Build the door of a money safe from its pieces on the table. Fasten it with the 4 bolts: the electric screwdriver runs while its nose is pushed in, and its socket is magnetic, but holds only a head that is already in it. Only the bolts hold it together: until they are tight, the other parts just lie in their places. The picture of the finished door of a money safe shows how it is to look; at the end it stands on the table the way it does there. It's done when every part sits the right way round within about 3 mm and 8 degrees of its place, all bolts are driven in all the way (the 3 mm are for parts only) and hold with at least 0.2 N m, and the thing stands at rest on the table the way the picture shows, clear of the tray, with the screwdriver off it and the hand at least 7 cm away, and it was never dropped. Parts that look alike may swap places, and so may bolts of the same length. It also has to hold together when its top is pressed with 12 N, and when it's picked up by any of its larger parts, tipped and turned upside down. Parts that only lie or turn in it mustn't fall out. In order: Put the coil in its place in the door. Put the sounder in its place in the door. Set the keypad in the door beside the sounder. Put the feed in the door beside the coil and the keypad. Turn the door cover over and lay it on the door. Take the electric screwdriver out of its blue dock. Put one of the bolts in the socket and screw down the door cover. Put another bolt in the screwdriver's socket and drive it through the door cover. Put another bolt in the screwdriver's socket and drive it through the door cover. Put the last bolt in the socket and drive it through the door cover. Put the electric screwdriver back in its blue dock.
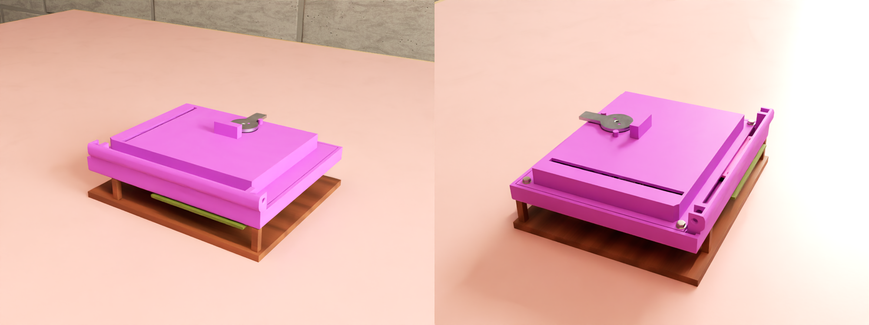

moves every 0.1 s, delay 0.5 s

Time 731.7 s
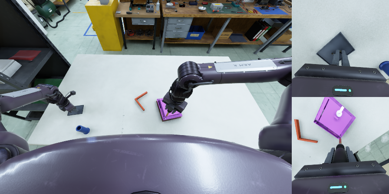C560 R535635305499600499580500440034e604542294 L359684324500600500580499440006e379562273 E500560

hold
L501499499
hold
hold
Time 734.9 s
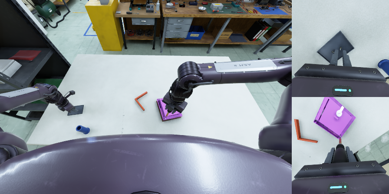C560 R535635305499600499580500440034e604542295 L358681323500600499580500440008e377560271 E500560

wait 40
L501499499
L501501499500501500500
L501504499500503500500
L500507499501504500500
L500508499501504500500
L500507498500503500500
L501505499500502500500
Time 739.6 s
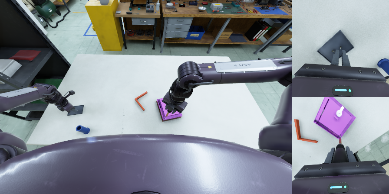C560 R535635305499600499580500440034e604542295 L358681323500600499580500440009e377560271 E500560

hold
L501501499
hold
hold
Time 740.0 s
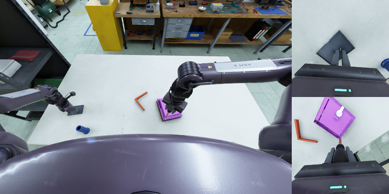C560 R535635305499600499580500440034e604542295 L357685323500600500576500436009e378562273 E500560

L501500499500500500491
hold
hold
hold
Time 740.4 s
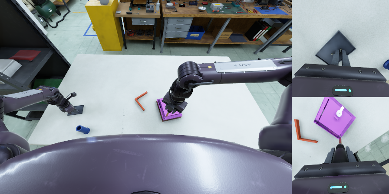C560 R535635305499600499580500440034e604542295 L357686323500600500576500435009e379563273 E500560

hold
hold
hold
hold
hold
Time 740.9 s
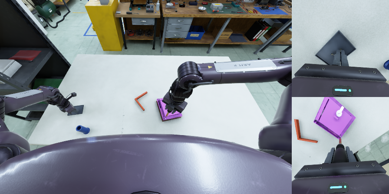C560 R535635305499600499580500440034e603542295 L357686323500600500576500435002e379563274 E500560

hold
hold
hold
hold
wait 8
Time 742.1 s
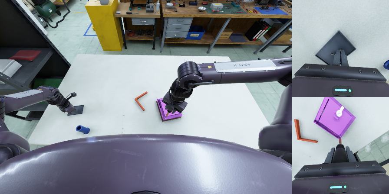C560 R535635305499600499580500440034e603542295 L357686323500600500576500435002e379563274 E500560

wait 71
R500499499500501500500 L501499499
R498498501500504500500e495495503 L501497499
R496497503500509500500e492490506 L501493499
R492495507501519500500 L501485498
R487495511501528500500e484491511 L502479499
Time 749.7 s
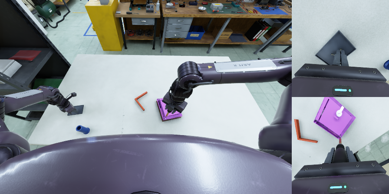C560 R535635305499600499580500440034e603542295 L357686323500600500576500435002e379563274 E500560

R484494514500535500500e479489512 L509479499501500498500
R481491517500539500500e479491512 L518480500503501496500
R481491516501540500500e478489511 L530486499505502494500
R481492516501541501500 L541491500506502491500
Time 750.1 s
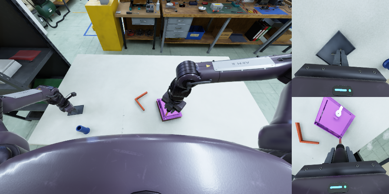C560 R532636307499600500569501428034e601541297 L358685323500600500576500435002e378562273 E500560

R482493516501541501500e480496510 L547495499507502490500
R481493516500541501500e476491510 L549496500508502490500
R480492518500542501500 L550498500508502489500
R479492518500543501500e477497508 L552499500508503488500
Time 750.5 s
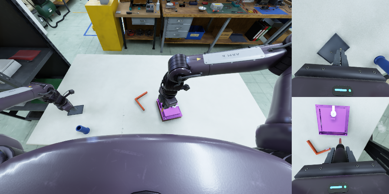C560 R524631314499600501519501402034e592535302 L365675323505600504575499433002e374555265 E500560

R482495515501538501500e478493507 L552497501509503489500
R487499512501530501500 L552497500509502489500
R492504507500520501500 L553497499509502489500
R496508504500512501500 L554497499509502489500
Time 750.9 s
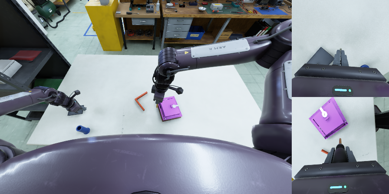C560 R515629322499600502457501410034e583533306 L386675324521597515572495431002e371555259 E500560

R498510502 L553496500510502489500
R500511499e494505502 L552496500510502489500
R501508498500501500500 L553496500510502489500
R501504499 L553497499510502489500
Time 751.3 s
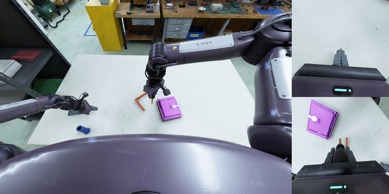C560 R509629328499600502423501437034e577533308 L406675324535590524569493428002e371556256 E500560

L552497499510502490500
L552497499510502490500
L552496499510502490500e512521518
L552496499510502490500
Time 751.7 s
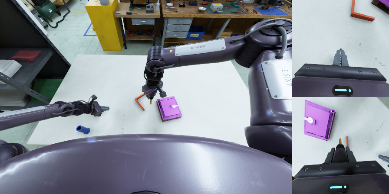C560 R508634329499600502418500443034e575536309 L432673325552577536565492424002e372560258 E500560

L552496499510501490500
R501499499 L551496498510501489500
L549496498510501490500
L547496499509501491500
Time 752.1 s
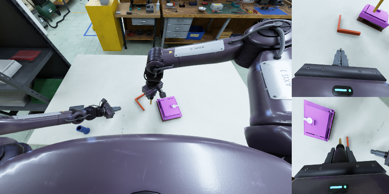C560 R507635329499600502418500443034e574536309 L455672325564562545561494421002e376568263 E500560

L547496499509501491500
L548495499509501491500
L544496501508500492500e531527509
L538496504507500493500
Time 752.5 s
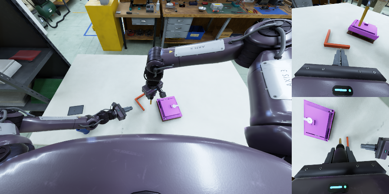C560 R507635329499600502418500443034e574536309 L477670325574544551559496419002e384580269 E500560

L529498505505501496500
L520498506
L512498505
L506499503
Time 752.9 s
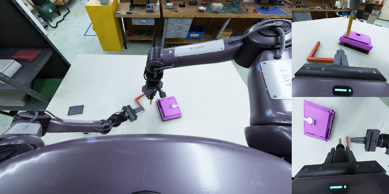C560 R507635329499600502418500443034e574536309 L497669325579526555558499418002e395593273 E500560

hold
L501499499
hold
hold
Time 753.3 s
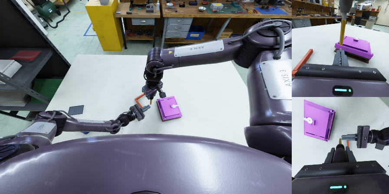C560 R507635329499600502418500443034e574537309 L507668328580521556557501418002e402598275 E500560

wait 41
R501500499
R500501498
R500502498
R500502498
hold
hold
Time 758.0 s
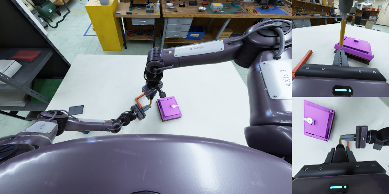C560 R507635329499600502418500443034e574537309 L507668328580521556557500418002e403598275 E500560

hold
hold
hold
hold
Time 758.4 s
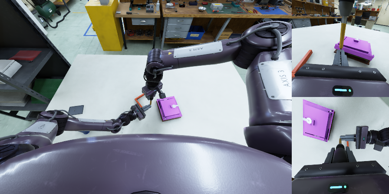C560 R507636328499600502418500443034e574537309 L507668328580521556557500418002e403598275 E500560

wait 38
R501500499
R500501499
R500502499
R500502499
hold
R501500500
R501500499
R500500498
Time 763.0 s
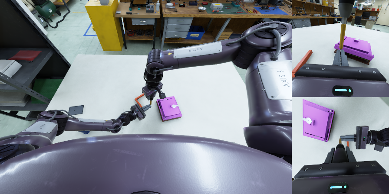C560 R507637329499600502418500443034e573538309 L507668328580521556557500418002e403598275 E500560

R500500498 L501498499501500499500
R501500498
R502501499
hold
